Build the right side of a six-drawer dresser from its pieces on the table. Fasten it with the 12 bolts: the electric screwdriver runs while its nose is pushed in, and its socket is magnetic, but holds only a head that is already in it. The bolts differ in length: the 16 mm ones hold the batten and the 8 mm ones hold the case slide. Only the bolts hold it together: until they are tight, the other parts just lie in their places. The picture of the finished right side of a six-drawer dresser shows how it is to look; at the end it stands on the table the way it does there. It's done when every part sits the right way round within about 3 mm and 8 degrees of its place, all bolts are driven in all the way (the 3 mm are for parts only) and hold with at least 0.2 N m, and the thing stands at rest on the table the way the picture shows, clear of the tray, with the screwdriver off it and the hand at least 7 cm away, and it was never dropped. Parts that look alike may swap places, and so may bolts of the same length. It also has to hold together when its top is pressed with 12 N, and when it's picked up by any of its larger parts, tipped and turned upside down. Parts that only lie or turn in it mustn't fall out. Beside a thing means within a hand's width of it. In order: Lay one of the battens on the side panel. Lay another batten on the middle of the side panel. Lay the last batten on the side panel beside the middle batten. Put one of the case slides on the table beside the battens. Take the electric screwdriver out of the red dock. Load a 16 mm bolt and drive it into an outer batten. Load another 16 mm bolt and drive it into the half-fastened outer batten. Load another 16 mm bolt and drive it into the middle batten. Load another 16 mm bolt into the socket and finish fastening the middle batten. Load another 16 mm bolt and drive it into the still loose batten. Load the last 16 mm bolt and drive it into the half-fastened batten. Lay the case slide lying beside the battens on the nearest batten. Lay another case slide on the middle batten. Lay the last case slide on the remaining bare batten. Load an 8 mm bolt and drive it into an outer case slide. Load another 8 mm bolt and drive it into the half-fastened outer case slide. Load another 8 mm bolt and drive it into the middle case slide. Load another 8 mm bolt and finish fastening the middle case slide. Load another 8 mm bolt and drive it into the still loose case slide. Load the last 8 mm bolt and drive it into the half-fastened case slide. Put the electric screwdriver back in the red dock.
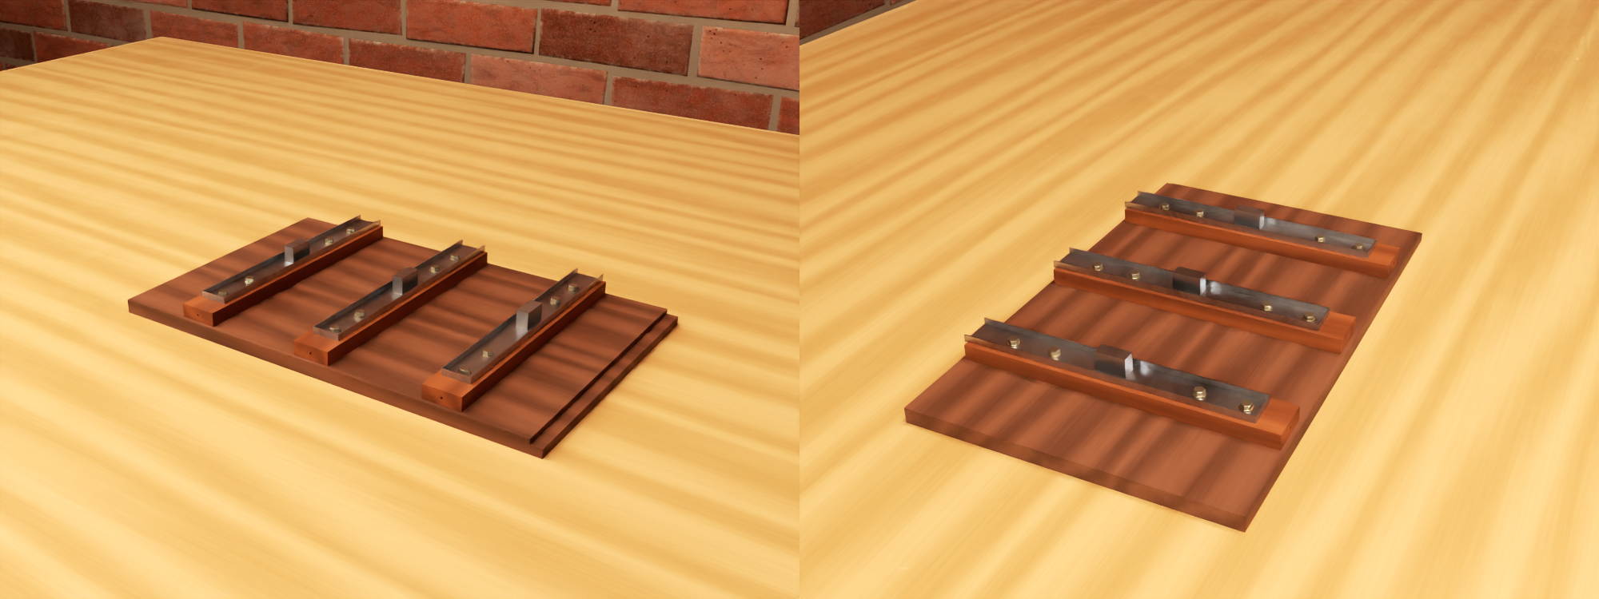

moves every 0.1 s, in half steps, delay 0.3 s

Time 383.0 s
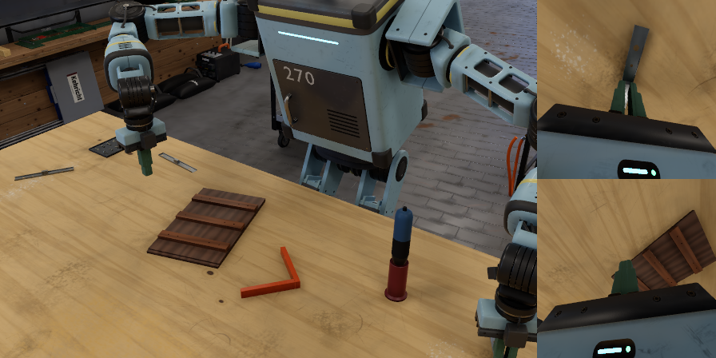C530 R421673563500600500577500564000e406598636 L602702432500600500598500482007e634612493

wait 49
L500498500
L498490500
L496476504
L492458512
L484442520500502500500
L474430530
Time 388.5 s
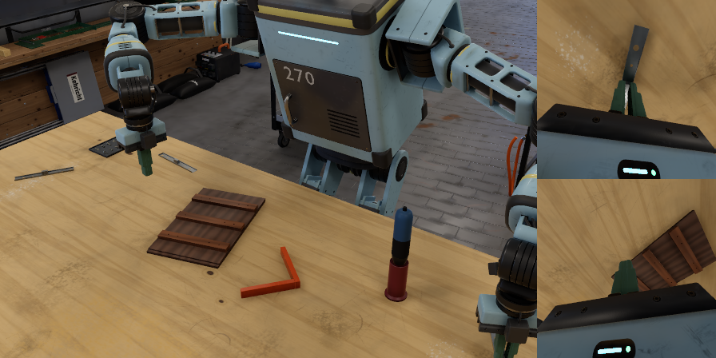C530 R421673563500600500577500564000e406598636 L601700432500600500598500482007e635611493

L467424540
L465422543502502500500
L463424545
L463428547
L459432551500502500500
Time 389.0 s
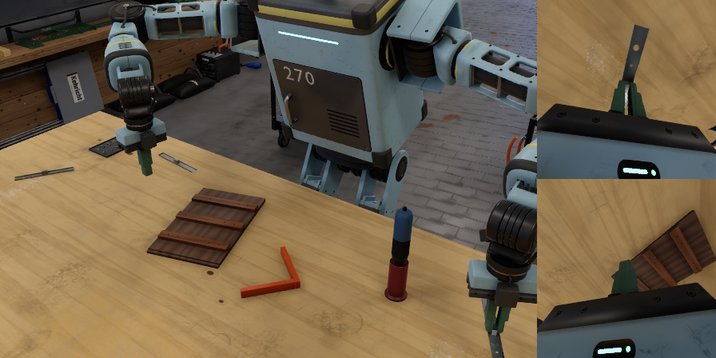C530 R421673563500600500577500564000e406598636 L595682440500600499598499481007e642603498

L457434553
L455434555502502500500
L455436555
L455438557502502500500
L453442557502504500500
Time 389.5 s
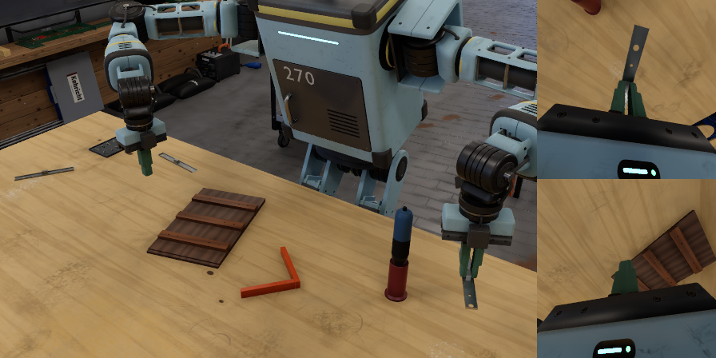C530 R421673563500600500577500564000e406598636 L586665452501600499598499479007e645600501

L449444561
L449450563500502502500
L447456565500502502500
L445460567502504500500e468500472
L443464569
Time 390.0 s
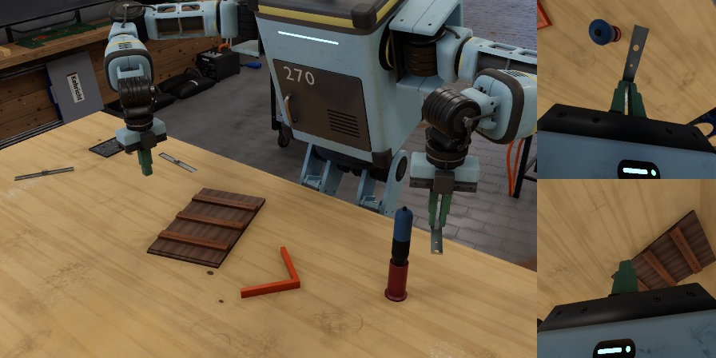C530 R421673563500600500577500564000e406598636 L572647470500600500597500477007e643598499

L443472571
L445482571502502500500
L443488571500504500500
L441496571e431504461
L443506569502502500500
